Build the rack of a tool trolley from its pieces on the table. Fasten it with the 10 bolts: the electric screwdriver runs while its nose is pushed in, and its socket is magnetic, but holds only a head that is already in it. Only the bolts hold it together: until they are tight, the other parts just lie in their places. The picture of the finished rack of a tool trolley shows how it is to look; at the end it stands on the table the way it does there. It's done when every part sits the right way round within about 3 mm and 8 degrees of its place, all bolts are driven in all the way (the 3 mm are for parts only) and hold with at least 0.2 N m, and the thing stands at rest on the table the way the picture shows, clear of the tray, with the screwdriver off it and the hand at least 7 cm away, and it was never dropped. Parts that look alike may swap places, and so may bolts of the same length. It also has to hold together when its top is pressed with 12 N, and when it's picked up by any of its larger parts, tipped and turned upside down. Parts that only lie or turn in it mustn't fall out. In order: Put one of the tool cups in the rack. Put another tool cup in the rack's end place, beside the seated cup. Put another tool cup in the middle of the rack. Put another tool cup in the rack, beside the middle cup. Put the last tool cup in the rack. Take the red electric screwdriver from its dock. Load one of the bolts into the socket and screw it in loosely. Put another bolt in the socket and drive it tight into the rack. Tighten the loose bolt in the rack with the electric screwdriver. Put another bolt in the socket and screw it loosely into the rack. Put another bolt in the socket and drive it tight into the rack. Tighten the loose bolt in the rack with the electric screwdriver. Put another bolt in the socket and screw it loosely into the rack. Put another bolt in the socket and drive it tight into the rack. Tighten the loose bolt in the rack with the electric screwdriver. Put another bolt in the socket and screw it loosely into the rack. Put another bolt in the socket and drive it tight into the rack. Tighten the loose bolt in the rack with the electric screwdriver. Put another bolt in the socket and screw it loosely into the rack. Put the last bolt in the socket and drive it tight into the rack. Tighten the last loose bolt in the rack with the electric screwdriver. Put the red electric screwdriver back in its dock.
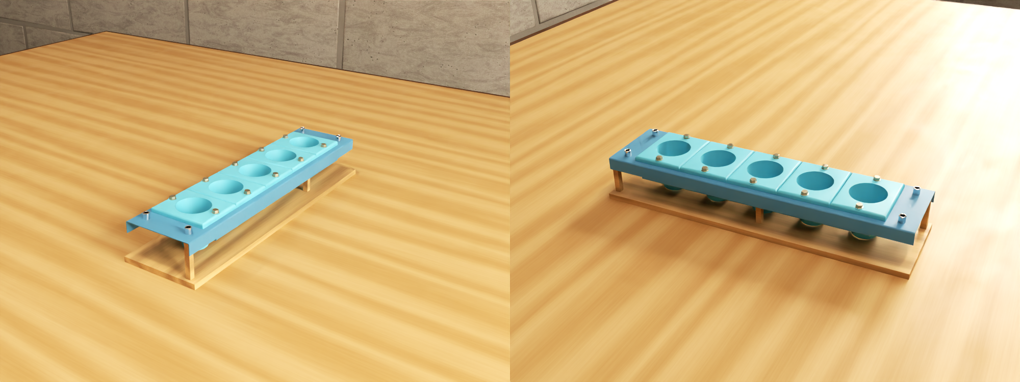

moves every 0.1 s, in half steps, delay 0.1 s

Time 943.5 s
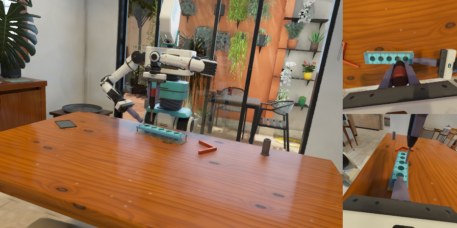C514 R461609629577553465458501409000e382567726 L479573618501600499406502533034e549515601

R462446504507498519500 L600492478
R444446507509498526500 L600492480
R428444512514498534500 L602490480
R421444514517498537500 L602490480
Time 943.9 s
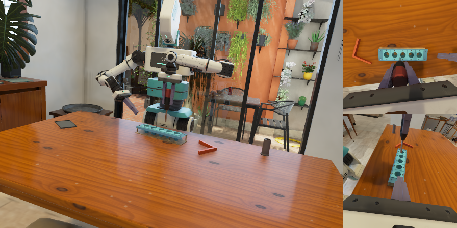C514 R450597631567567469458499409000e375558724 L501571613501600499406501533034e572515604

R421446516517496537500 L602490478
R421446516517496537500 L602490478e596492554
R417440517517496539500e487460452 L600490478
R416440517517496539500 L600492478e583496566
